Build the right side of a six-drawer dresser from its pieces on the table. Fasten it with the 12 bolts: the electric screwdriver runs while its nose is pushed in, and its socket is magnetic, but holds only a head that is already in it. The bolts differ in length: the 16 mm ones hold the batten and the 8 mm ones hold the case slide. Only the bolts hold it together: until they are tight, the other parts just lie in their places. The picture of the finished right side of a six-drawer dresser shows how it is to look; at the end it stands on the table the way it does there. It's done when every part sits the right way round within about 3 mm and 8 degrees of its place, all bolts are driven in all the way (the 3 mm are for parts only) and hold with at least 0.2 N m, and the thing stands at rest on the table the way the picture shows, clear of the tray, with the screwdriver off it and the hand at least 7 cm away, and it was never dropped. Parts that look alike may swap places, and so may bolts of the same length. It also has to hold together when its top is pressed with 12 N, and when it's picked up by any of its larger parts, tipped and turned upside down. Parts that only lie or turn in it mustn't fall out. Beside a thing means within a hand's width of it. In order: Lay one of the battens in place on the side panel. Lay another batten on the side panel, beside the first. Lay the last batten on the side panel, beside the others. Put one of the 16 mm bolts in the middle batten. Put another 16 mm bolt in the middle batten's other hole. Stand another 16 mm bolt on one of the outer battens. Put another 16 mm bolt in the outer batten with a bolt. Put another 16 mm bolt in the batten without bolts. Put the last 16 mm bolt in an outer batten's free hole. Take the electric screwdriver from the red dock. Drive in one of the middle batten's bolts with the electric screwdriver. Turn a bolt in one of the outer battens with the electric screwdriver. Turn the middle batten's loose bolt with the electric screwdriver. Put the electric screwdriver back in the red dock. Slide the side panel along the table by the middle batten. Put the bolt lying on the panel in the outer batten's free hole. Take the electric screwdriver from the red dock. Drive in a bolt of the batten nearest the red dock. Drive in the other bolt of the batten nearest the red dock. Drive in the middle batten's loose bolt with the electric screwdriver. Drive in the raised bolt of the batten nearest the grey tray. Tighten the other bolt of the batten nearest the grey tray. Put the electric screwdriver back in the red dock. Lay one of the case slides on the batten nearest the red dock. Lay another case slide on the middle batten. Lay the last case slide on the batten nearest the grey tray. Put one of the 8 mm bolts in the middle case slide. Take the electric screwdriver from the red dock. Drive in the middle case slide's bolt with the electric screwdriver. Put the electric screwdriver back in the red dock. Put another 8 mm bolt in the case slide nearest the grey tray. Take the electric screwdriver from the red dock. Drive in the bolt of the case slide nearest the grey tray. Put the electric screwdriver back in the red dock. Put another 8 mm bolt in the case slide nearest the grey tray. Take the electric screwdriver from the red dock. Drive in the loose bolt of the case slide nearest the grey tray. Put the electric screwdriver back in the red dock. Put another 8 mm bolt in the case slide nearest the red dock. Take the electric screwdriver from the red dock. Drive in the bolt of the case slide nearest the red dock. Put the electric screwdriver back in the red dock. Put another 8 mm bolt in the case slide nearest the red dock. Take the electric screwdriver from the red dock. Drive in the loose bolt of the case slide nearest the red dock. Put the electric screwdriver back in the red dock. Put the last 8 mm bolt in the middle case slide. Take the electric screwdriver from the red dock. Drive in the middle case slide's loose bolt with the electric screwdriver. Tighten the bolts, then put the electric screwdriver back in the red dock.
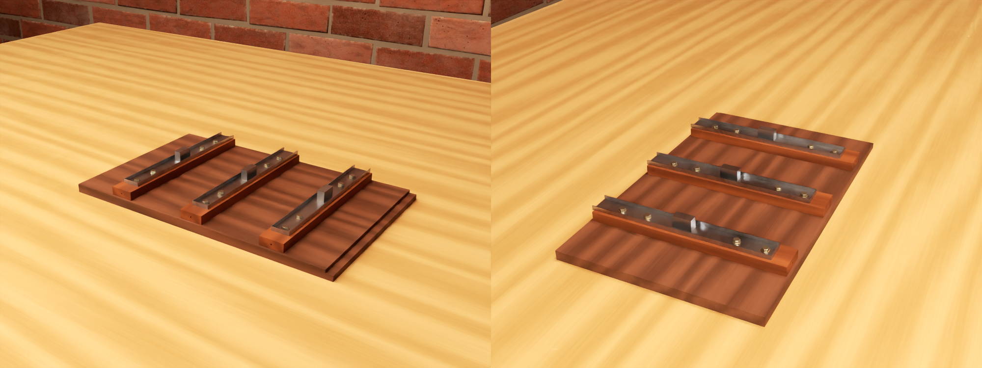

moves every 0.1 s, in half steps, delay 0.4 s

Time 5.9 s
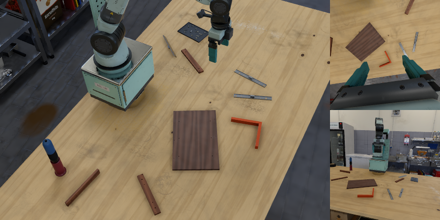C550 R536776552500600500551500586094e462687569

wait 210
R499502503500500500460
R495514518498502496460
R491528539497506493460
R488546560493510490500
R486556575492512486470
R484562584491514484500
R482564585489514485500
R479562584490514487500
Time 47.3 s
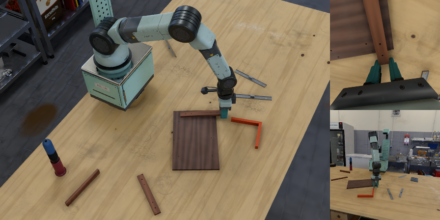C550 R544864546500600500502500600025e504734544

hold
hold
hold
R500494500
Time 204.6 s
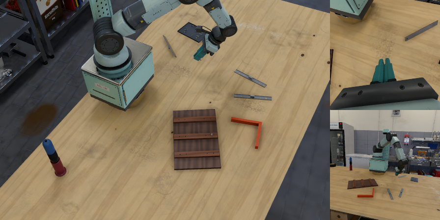C550 R516844615439579505505497600005e508731593

R485496406513562518500
R485496404515562518500
R484498402516564517500
R483498400517564514500
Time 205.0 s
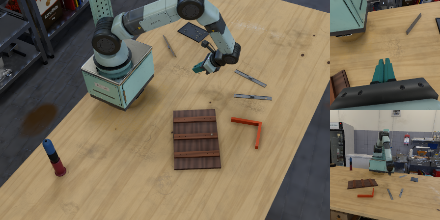C550 R514843594437569536548498587005e509732569

R481500401518564511500
R479502397521566508500e438530383
R478504398523568507500
R478506398524570504500
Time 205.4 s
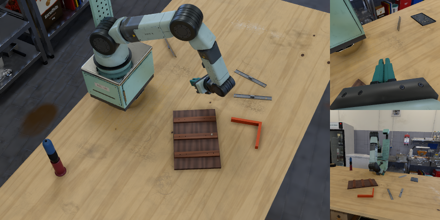C550 R510842574453556568582499557005e504735543

R474506400524570500500
R471508399524572495500
R471510397525572493500
R473512402523568492500
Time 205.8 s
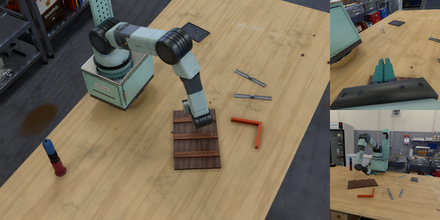C550 R506842553487542590599500514005e492741520

R474514415520562491500
R477522436514550492500
R482530451510538493500
R492532473505520496500
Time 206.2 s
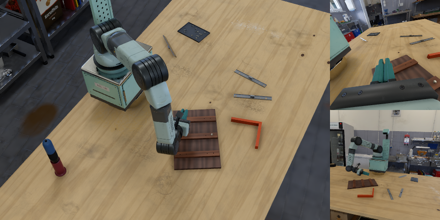C550 R500844532535525590593500464005e470750499

R496530491
R500520500
R500508500500500500500
R500502500
